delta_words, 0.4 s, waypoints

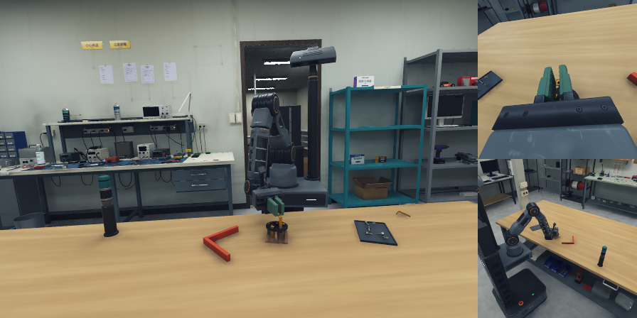R 110 268 690, 30 12 -95, -95 -2 -31, 11. Base. Camera 369, -1 15 99, 100 4 0

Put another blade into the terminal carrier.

R down 3 close 3
